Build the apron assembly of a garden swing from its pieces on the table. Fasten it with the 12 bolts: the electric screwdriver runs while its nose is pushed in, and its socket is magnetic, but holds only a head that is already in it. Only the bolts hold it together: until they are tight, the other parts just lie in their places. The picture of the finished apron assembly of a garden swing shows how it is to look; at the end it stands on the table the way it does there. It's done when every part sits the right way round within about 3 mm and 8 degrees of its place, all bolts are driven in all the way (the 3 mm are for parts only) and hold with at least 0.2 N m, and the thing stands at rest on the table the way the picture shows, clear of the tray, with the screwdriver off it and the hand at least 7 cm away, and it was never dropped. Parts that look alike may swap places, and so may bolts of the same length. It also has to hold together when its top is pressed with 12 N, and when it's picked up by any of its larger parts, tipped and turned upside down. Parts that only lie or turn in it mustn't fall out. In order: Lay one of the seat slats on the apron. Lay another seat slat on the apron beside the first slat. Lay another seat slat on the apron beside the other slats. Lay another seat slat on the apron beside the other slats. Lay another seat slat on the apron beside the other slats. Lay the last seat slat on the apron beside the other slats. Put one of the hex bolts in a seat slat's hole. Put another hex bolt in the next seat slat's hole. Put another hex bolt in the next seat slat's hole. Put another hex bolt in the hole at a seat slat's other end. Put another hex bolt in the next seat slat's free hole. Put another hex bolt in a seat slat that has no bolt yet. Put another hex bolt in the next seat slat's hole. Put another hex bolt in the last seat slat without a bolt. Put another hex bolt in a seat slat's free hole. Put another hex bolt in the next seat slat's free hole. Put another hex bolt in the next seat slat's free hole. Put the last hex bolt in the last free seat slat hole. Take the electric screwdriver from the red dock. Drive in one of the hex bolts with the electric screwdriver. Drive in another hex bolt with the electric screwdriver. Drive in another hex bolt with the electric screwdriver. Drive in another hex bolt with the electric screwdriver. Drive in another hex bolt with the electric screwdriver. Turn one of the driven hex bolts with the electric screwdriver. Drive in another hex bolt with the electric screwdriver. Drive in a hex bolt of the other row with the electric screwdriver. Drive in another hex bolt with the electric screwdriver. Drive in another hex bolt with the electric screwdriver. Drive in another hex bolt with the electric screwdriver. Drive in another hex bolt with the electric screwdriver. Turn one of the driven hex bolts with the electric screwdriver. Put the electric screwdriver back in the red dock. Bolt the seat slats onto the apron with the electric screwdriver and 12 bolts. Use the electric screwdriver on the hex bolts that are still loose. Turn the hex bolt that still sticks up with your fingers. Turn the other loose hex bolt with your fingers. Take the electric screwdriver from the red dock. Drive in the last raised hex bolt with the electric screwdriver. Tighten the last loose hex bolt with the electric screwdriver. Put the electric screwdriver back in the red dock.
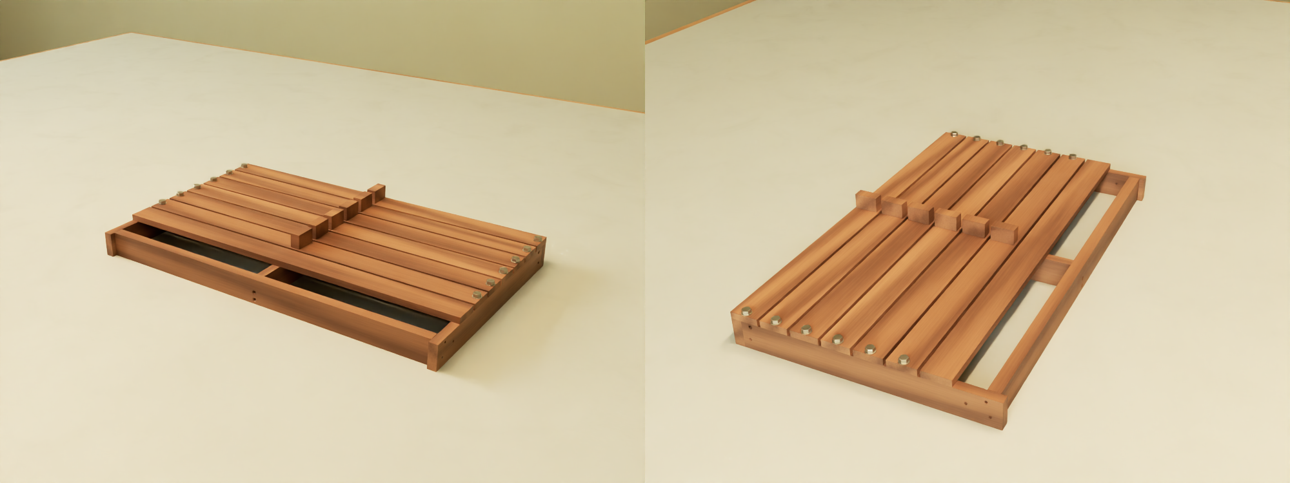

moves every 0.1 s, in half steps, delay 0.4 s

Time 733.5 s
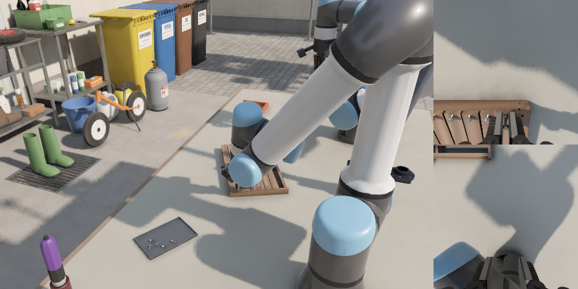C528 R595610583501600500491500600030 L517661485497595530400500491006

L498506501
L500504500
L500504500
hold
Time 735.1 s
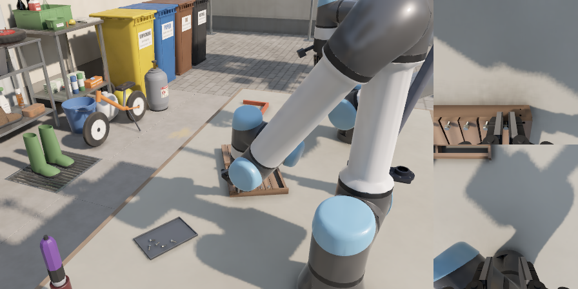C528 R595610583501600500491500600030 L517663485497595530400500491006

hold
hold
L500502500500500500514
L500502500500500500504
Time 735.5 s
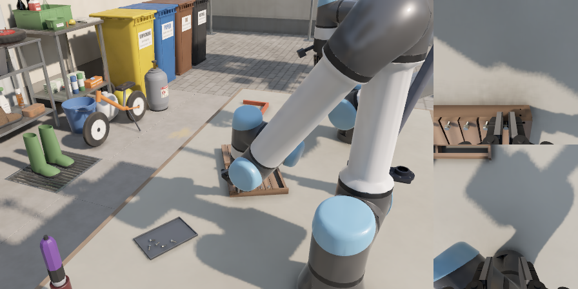C528 R595610583501600500491500600030 L517663485497595530400500491006

hold
hold
hold
hold
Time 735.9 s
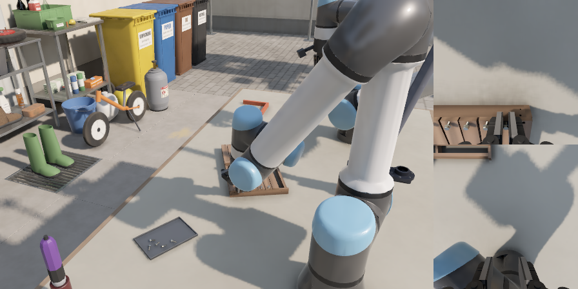C528 R595610583501600500491500600030 L517663485497595530400500491012

hold
hold
hold
hold
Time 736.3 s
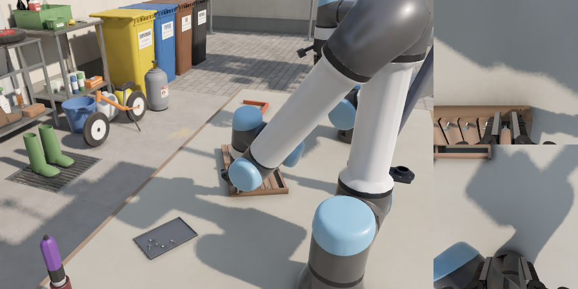C528 R595610583501600500491500600030 L517663485497595530400500491010

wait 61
L500494500
L500474500
L498452496498498501500
L480450481490490499500
L461460467480484497512
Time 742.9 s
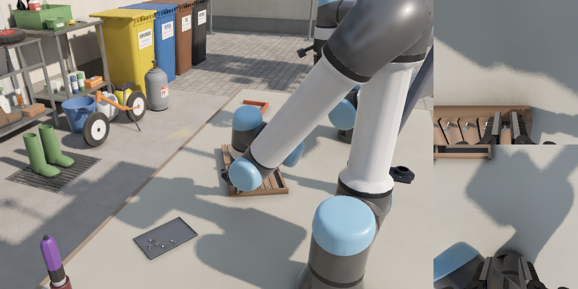C528 R595610583501600500491500600030 L517663485497595530400500491010

L457478462474478494500
L462490464471476493500
L465496465471476493500
L464496463470476491500
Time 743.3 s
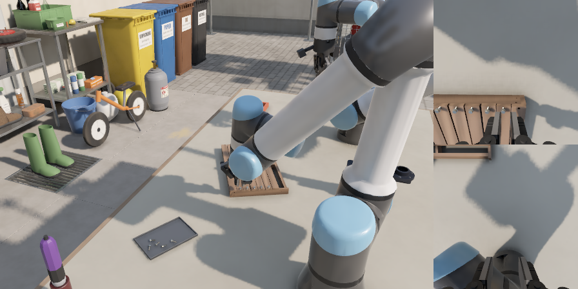C528 R595610583501600500492500600030 L514654482496597525401499487010

L463498461472474490500
L461500462471474489500
L464502463473474488500
L465500465473476488500
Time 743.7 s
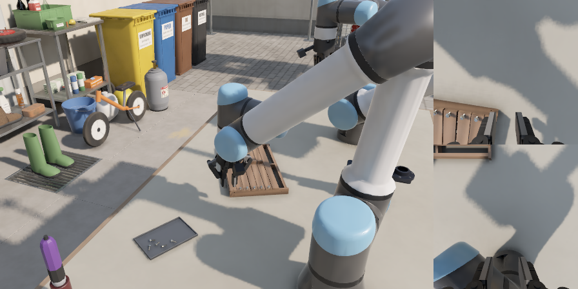C528 R595610583501600500491500600030 L506652474498600505405500470022

L466498466473476485500
L467500468474476482500
L468502470474474482500
L467502468476474481500
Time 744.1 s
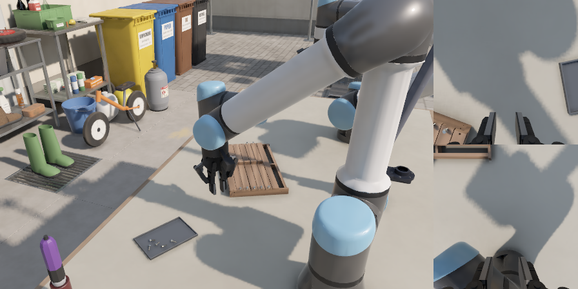C528 R595610583501600500491500600030 L498652466508599486412500452022

L468502470478476480500
L469502469478476480500
L470502466480476479500
L468502463481474478500
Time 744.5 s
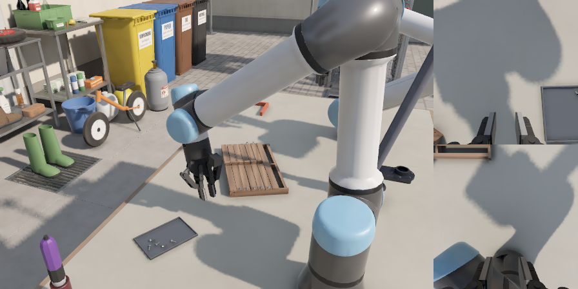C528 R595610583501600500491500600030 L490651459524593471423500436022

L464502463482474476500
L463504466484476475500
L465506465484476475500
L467508468484476475500
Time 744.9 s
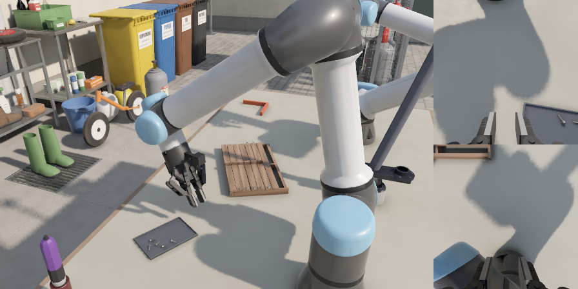C528 R595610583501600500491500600030 L484652452544583464436500423022

L468512470486476474500
L467516468487476473500
L467526468490476474500
L468536467491478475500
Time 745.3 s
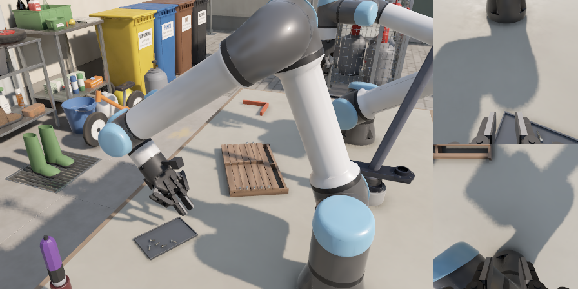C528 R595610583500600500491500600030 L476652444564568465452500412022

L480544479496486484500
L491546491
L499528498499500498500
L500510500
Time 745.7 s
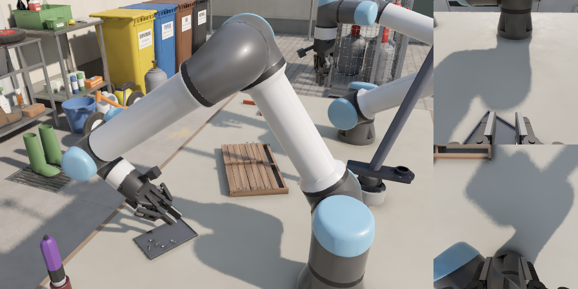C528 R595610583500600500491500600030 L469657438581552473469500405022

hold
hold
hold
hold
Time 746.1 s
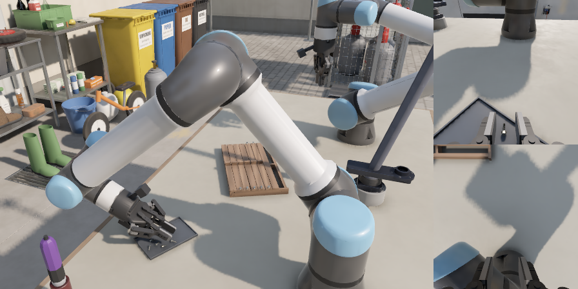C528 R595610583501600500491500600030 L467664435585547476473500404022

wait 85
L500502500500500500488
L503508501
L503514501502500499500
L501514502
L501512502
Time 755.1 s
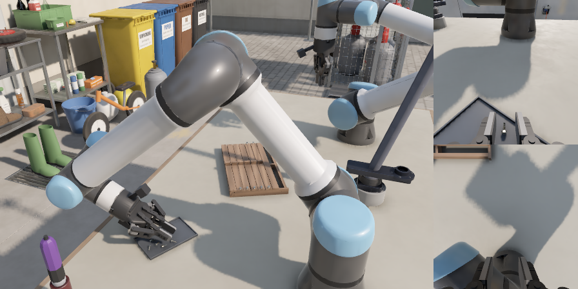C528 R595610583501600500491500600030 L467664436585547476472500404021

L501508502
L500506500
L500504500
hold
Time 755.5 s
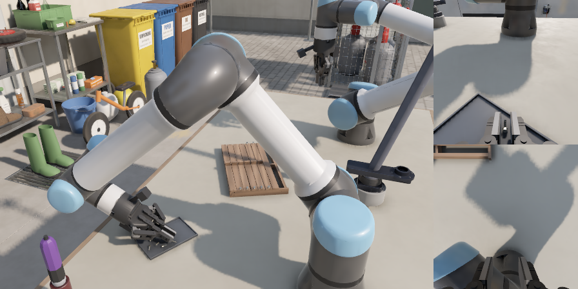C528 R595610583501600500491500600030 L467667436585547476472501404010

hold
hold
hold
hold
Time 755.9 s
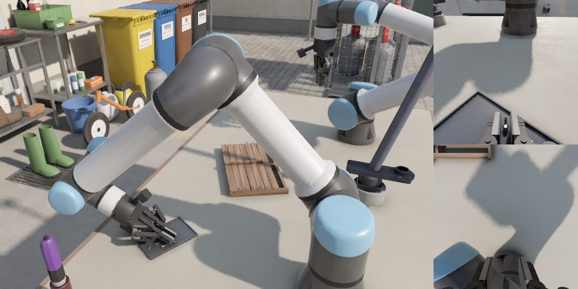C528 R595610583501600500491500600030 L467668436585547476472501404010

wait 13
L500502500
hold
L500504500
L500502500500500500490
hold
hold
hold
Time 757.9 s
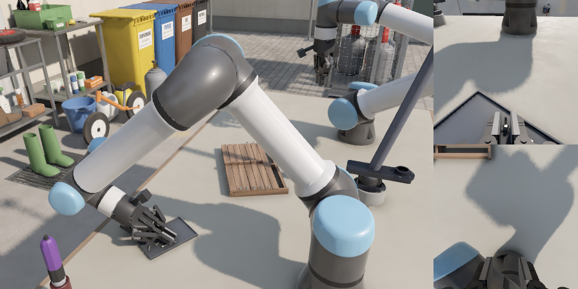C528 R595610583501600500491500600030 L467668436585547476472501404010

hold
hold
L500504500
hold
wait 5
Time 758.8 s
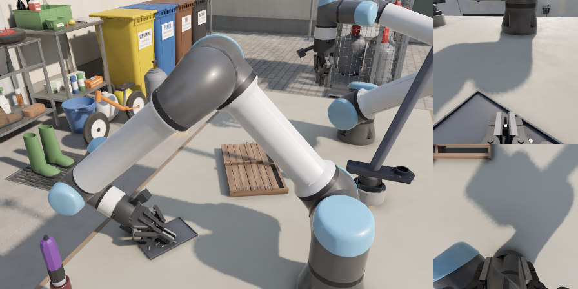C528 R595610583501600500491500600030 L467668436585546476472501404006

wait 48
L502488499
L503464501501500502500
L509448509502506508500
L521448522506516515500
L525458529507522521500
L523476529509524525500
L524484528511524524500
L527486529512524523500
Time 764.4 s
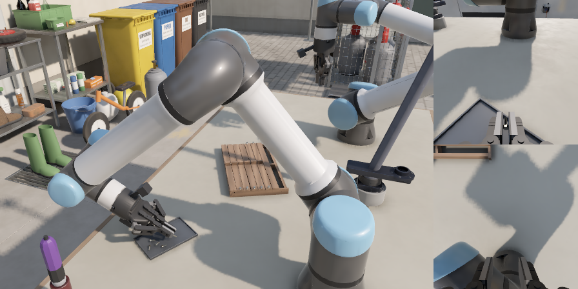C528 R595610583501600500491500600030 L469660437582550474469501405006

L527488529513524525500
L527490529515526524500
L527490529517526523500
L527492529517524523500
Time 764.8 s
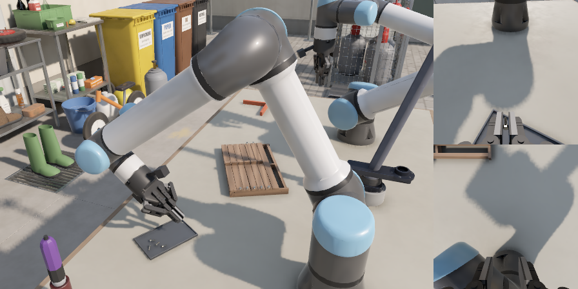C528 R595610583501600500491500600030 L474655444567565465453501412006

L525494529516524521500
L526496531518524520500
L528494530520524519500
L529494528521524518500
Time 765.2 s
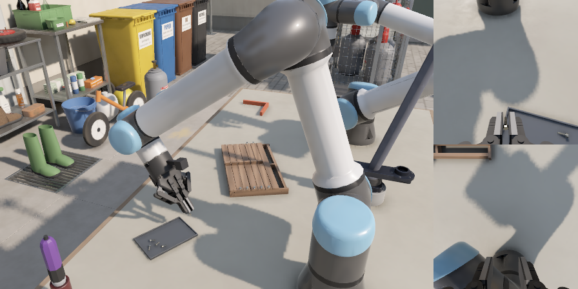C528 R595610583501600500491500600030 L480653450547579462436501423006

L527494529523524517500
L524494532522524515500
L525494534522526515500
L527496533524524514500
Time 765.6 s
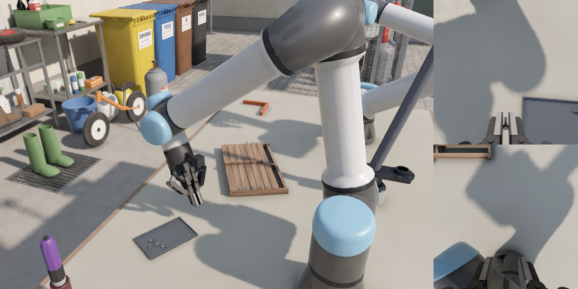C528 R595610583501600500491500600030 L486652456528590466423500436006

L528496535526524513500
L531494536525524512500
L530494534525524509500
L529494532525524509500
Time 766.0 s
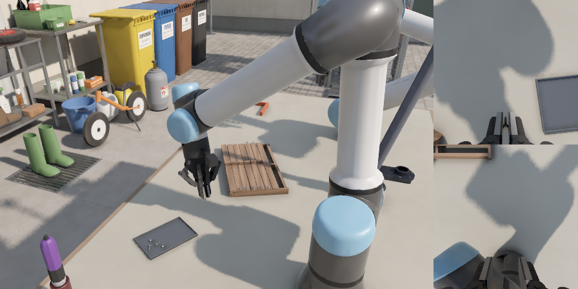C528 R595610583501600500491501600030 L492651463512597478413500452006

L530496529527524508500
L531498531527524508500
L531500531528524505500
L531502531527526503500
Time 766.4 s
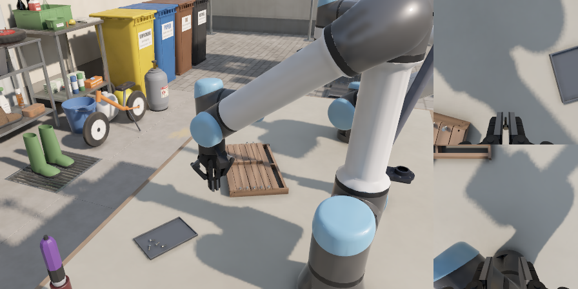C528 R595610583501600500491501600030 L498650471502600495405500468006

L532512533526524502500
L533526535523522501500
L526536527518516499500
L514542513511508499500
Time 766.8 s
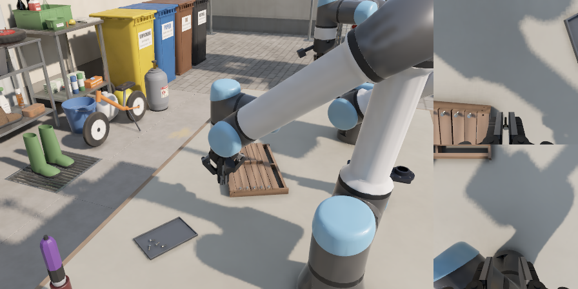C528 R595610583501600500491501600030 L505649478497599515401499486006

L505534504
hold
hold
hold
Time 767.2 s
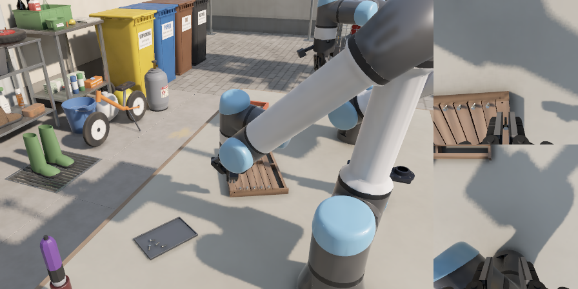C528 R595610583501600500491500600030 L511655484500596529400500501006

hold
hold
hold
hold
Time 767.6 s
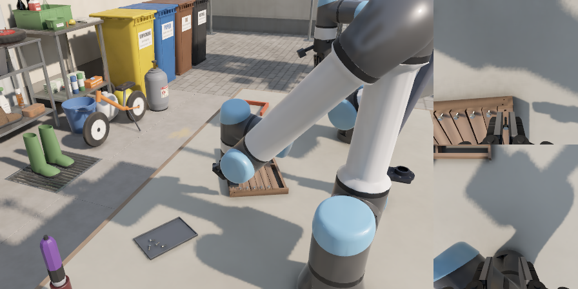C528 R595610583501600500491500600030 L511658484500595530400500501006

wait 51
L500504500
L501508502
L501510502
L499510503
L499508503
L501506502
hold
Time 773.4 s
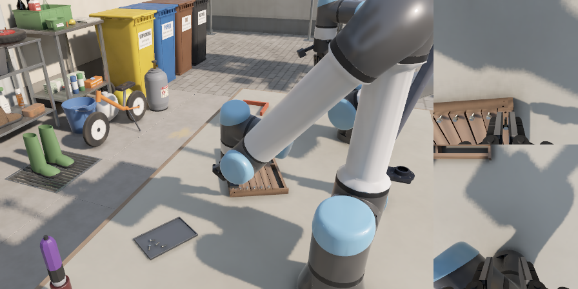C528 R595610583501600500491500600030 L511660484500595530400500501006

hold
hold
hold
hold
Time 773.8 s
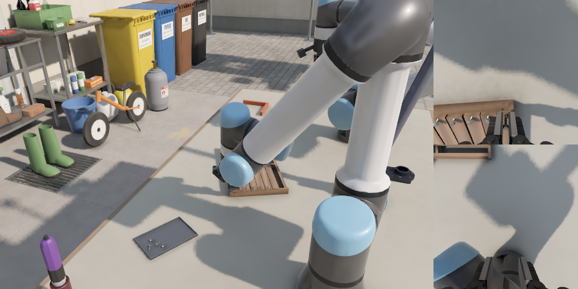C528 R595610583501600500491500600030 L511661485500595530400500501006

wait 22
L500502500
L500506500
L499510498
L499508498
L497506499
L498506501
L500506500
hold
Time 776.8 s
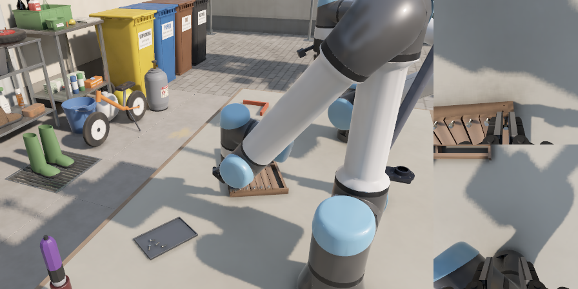C528 R595610583501600500491500600030 L511662484500595530400500501006

hold
hold
hold
hold
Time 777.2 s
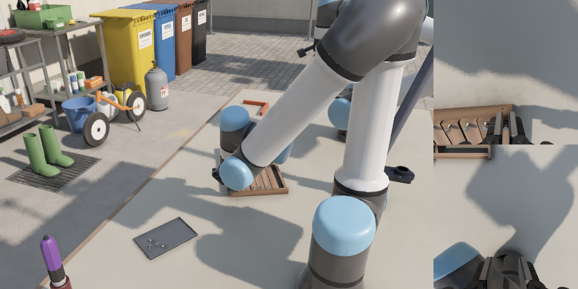C528 R595610583501600500491500600030 L511663485500595531400500501006

hold
hold
hold
hold
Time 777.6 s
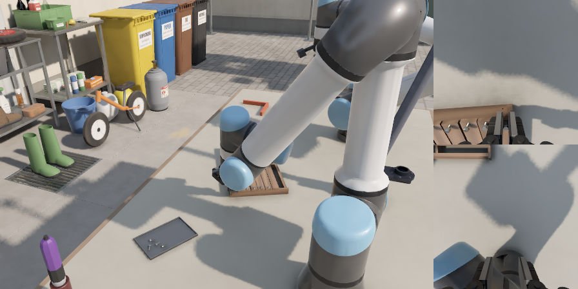C528 R595610583501600500491500600030 L511663485500595531400500501006

hold
hold
hold
hold
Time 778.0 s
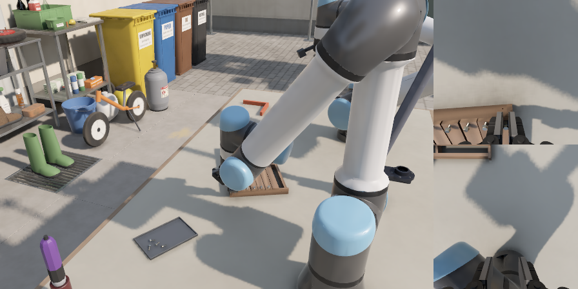C528 R595610583501600500491500600030 L511663485500595531400500501006

hold
hold
hold
L502504499
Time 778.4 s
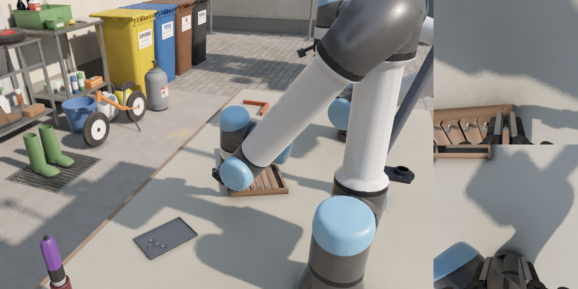C528 R595610583501600500491500600030 L511663485500595531400500501006

hold
hold
hold
hold
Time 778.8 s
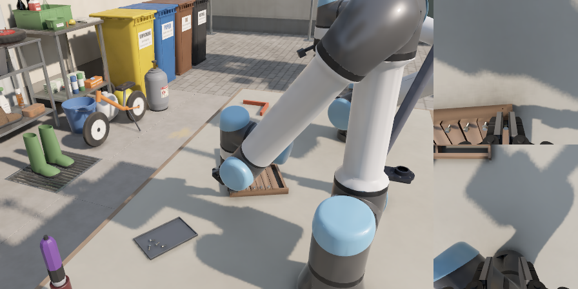C528 R595610583501600500491500600030 L511663485500595531400500501006

hold
hold
hold
hold
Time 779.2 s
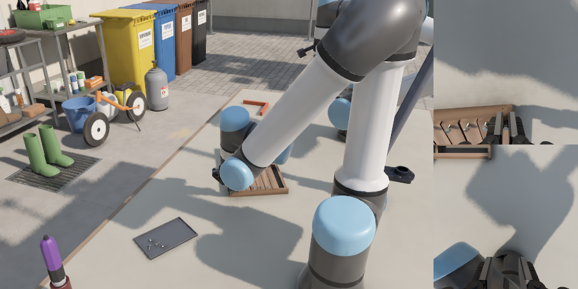C528 R595610583501600500491500600030 L511663485500595531400500501006

hold
hold
hold
hold
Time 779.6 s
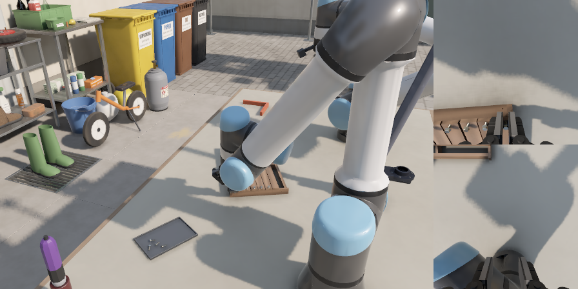C528 R595610583501600500491500600030 L511663485500595531400500501006

hold
hold
hold
hold
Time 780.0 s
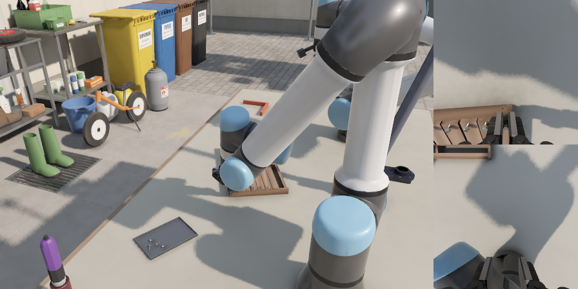C528 R595610583501600500491500600030 L511663485500595531400500501006

L504504498
hold
L503502501
hold
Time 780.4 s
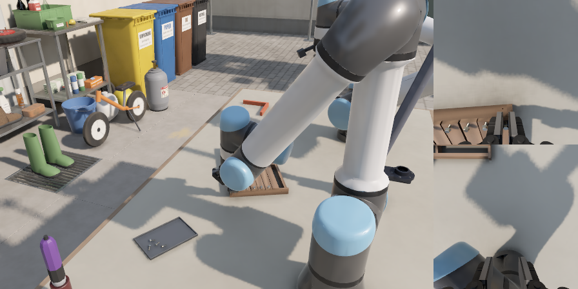C528 R595610583501600500491500600030 L511663485500595531400500501006

hold
hold
hold
hold
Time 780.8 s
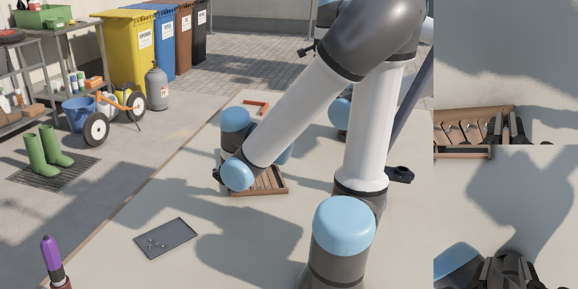C528 R595610583501600500491500600030 L511663485500595530400500501006

hold
hold
hold
hold
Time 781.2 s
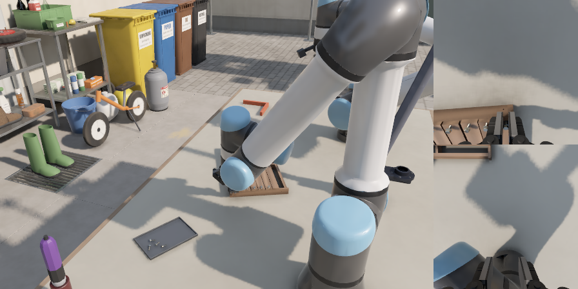C528 R595610583501600500491500600030 L511663485500595530400500501006

hold
hold
hold
hold
